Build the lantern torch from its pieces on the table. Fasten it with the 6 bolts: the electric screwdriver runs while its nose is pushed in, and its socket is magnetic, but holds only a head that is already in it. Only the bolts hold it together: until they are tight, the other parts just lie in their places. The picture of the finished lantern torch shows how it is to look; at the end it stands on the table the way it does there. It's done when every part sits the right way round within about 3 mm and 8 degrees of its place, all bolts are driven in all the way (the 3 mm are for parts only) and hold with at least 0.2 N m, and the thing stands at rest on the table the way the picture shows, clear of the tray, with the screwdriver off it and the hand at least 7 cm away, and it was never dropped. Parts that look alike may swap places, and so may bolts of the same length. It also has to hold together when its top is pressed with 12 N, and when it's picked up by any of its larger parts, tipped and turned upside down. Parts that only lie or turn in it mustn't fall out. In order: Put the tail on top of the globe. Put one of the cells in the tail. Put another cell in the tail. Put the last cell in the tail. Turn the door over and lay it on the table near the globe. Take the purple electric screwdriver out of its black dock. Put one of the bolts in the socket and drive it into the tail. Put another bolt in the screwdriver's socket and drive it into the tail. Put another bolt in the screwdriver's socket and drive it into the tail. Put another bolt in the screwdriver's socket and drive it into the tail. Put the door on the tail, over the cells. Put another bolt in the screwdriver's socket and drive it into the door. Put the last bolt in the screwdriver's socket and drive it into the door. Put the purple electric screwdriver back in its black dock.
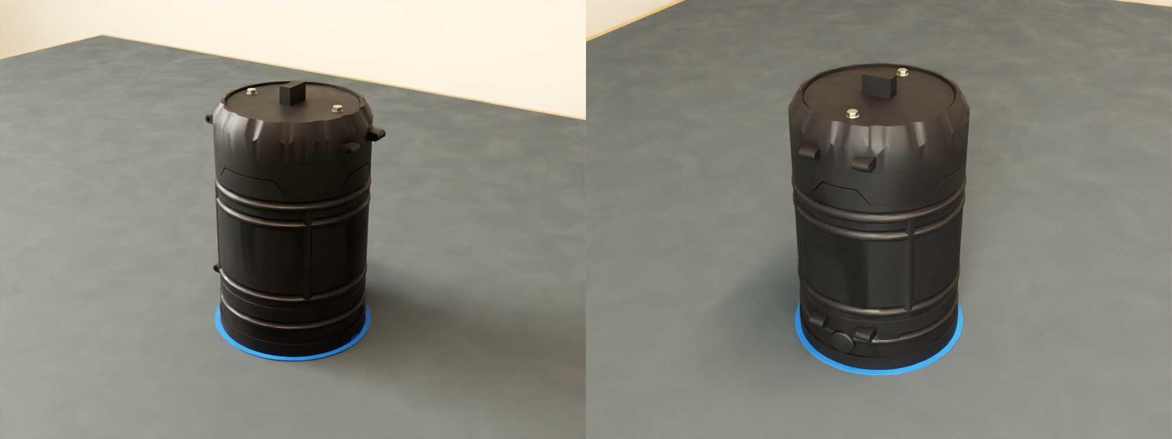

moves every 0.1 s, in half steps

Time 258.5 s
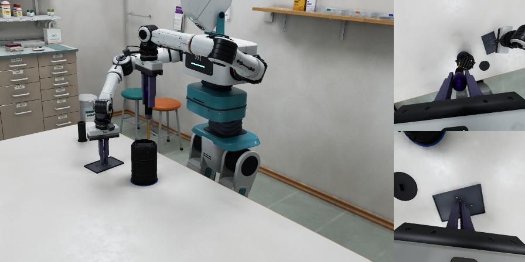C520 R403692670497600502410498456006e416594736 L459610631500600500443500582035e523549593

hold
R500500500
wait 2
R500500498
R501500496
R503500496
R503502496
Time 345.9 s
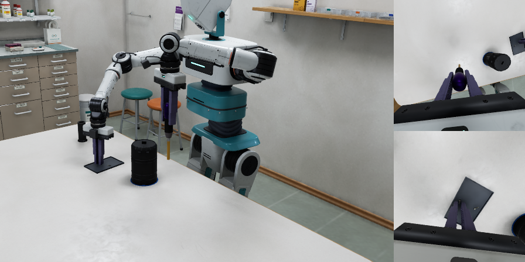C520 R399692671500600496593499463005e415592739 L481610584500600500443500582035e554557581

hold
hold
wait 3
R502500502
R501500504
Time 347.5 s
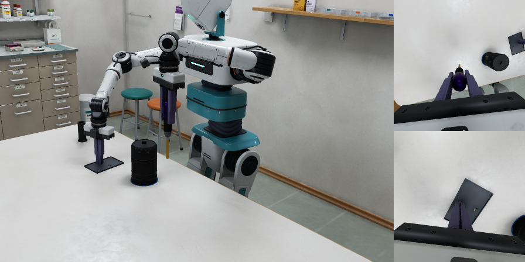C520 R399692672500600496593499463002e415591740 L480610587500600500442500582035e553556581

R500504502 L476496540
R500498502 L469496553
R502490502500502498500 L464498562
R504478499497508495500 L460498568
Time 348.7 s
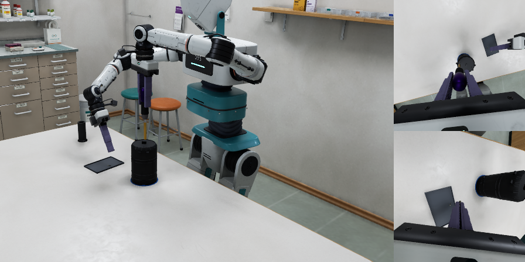C520 R415674666538583460531448421002e414593758 L454609630500600500443500582035e521549594

R548462485492552435500 L460496568e449488541
R546462484496548434500 L458496569
R546462484499542431500 L458496569
R546462484502538427500 L460496568
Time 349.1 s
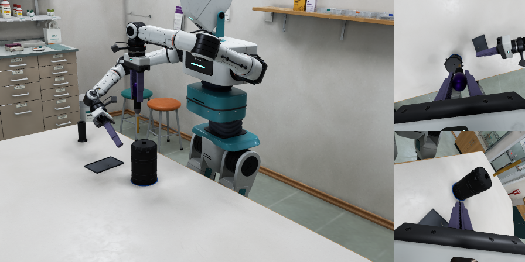C520 R425666663558557441472446421002e416600765 L445609646500600500443500582035e509548604

R543462486506534426500 L463496564
R541462488509526424500e512532500 L469498557
R539464489508522426500 L475498546
R532468490506516436500 L482496531
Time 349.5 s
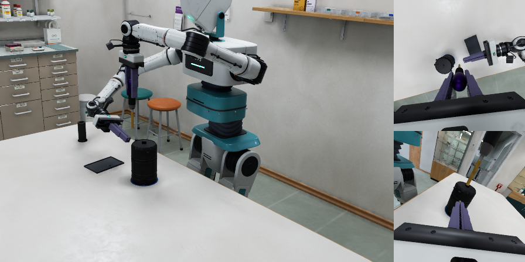C520 R433658660568524431434479428002e419608766 L439609657500600500443500582035e500548615

R528474491506510446500 L488496520
R522482494506506460500 L494498509
R513488496503504476500
R506494499500502488500
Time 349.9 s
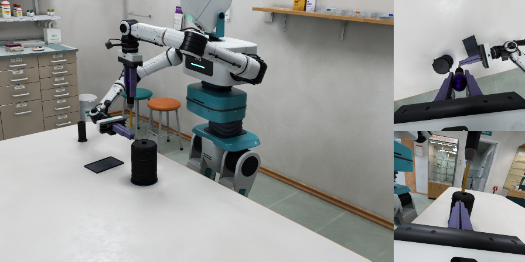C520 R437654659569508428428500430002e421613766 L437608659500600501443499582035e499548617

hold
hold
hold
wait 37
L500500502
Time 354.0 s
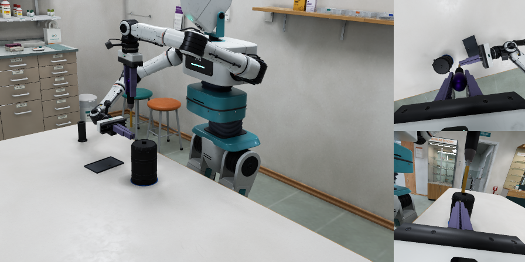C520 R437654659569508428428500430002e422613766 L437608659500600501443499582035e499548617

L502504502
L502510502e500496498
L504516501
L504522501
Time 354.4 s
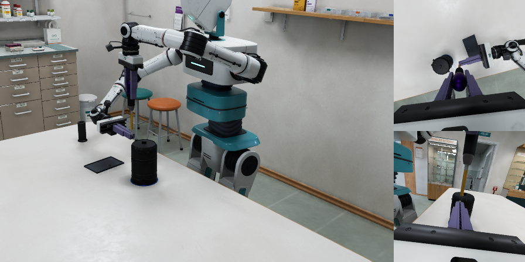C520 R437654659569508428428500430002e422613765 L438612660500600500443500582035e499548616

L504522503
L502516502
L500510500
L500508500
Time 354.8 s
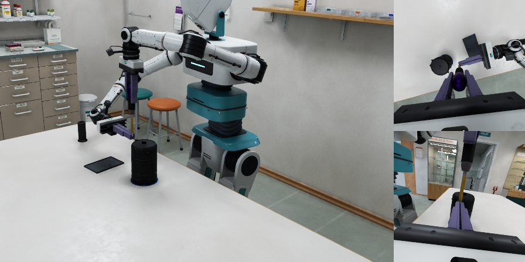C520 R437654659569508428428500430002e422613765 L438615660500600501443499582035e498550615

L500510500
L502510500
L502510500
L500512500
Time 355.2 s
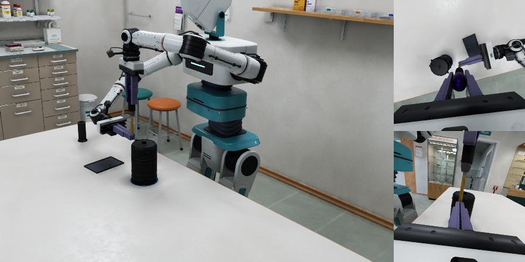C520 R437655659569509428428500430002e422613765 L438617660500600501443499582035e498550615

hold
R500492498 L500508500
L502504500
L502500500
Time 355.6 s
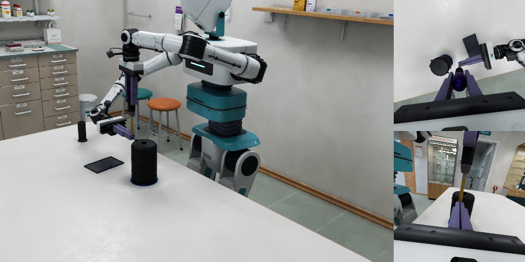C520 R437655659569509428428500431001e422613765 L438617660500600500443500582035e498551615

L500498500
L500498500
hold
hold
hold
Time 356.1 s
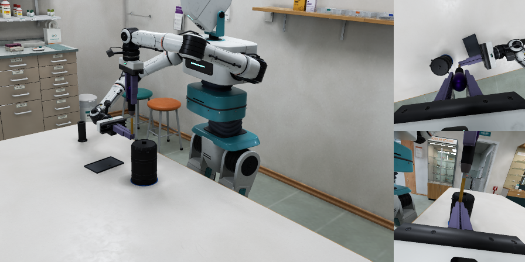C520 R437654659569508428428500430001e422613765 L438616660500600500443500582035e498550615

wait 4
R500498500500500500514
R500498500500500500512
hold
hold
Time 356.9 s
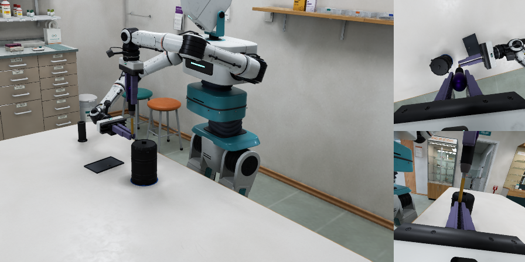C520 R437654659569509428428500431014e422613765 L438616660501600501443499582035e498551615

hold
hold
L498498500
L498494500
L500486498
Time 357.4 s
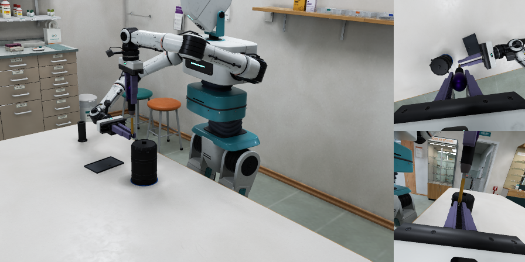C520 R437654659569508428428500430013e422613765 L438616660500600501443500582035e498550616

L502474498
L507468493
L517470485
L529476475
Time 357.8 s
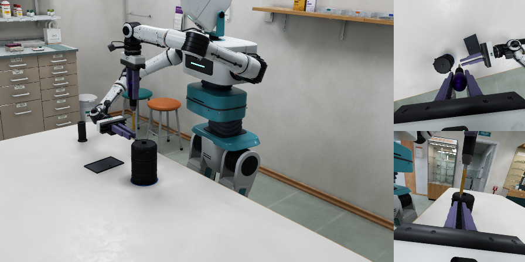C520 R437654659569508428428500430013e422613765 L441610657500600501443499582035e501548614

L539486465
L544494460500500502500
L544498460
L537498466e536494470
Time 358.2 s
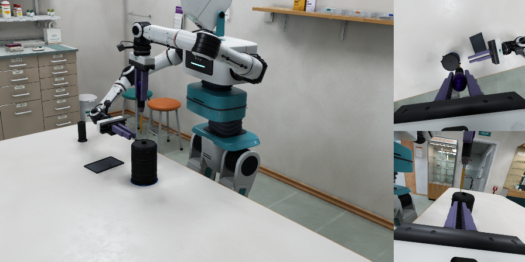C520 R437654659569508428428500430013e422613765 L450609649498600500443499582035e510547604

L525498478
L512500488
L505498495
hold
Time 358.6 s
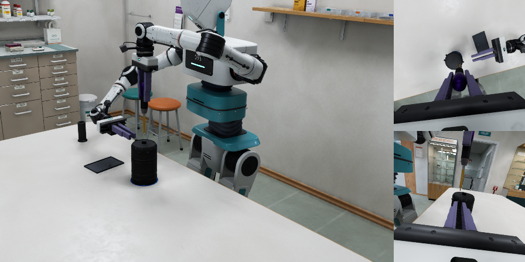C520 R437654659569508428428500430013e422613765 L453609646499600500443499582035e513546601

L500498500
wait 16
L500504500
L500510500
L502516500
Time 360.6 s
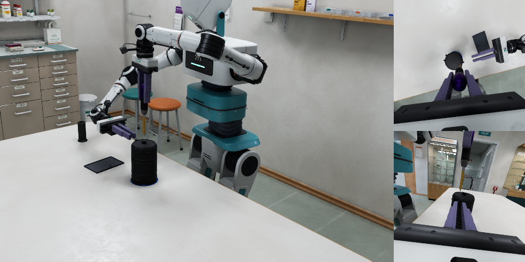C520 R437654659569508428428500430013e422613765 L453611646499600500443499582035e513547601

L502520500
L502518500
L502512500
L500506500
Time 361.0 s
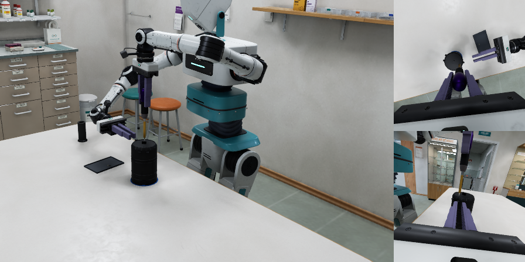C520 R437654659569508428428500430013e422613765 L453615646499600500443499582035e513549600

L500502500
L500500500
L500500500
L500500500
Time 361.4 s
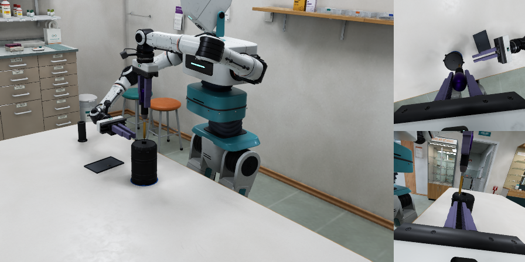C520 R437654659569508428428500430013e422613765 L453615646499600500443499582035e513549600

hold
L500500500
hold
L500500500
hold
L502500500
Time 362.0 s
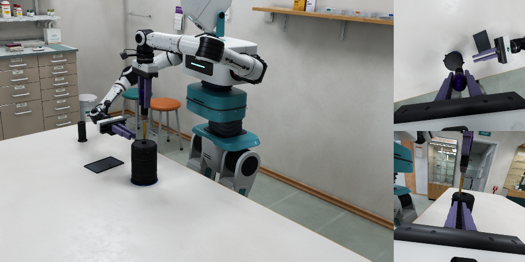C520 R437654659569508428428500430013e422613765 L453616646499600500443499582035e513550600

hold
L500500500
hold
hold
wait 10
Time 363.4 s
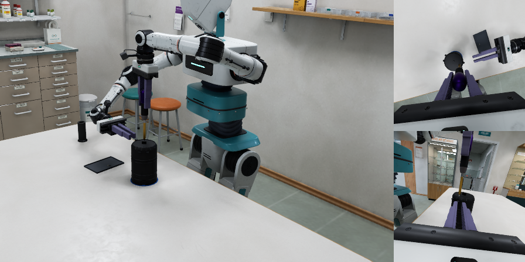C520 R437654659569508428428500430013e422613765 L453616646499600500443499582035e513550600

R498504500507502497500 L500500500
R494508501517502497504
R487514502534506494500 L500502500
R482522501551510491500 L500504500
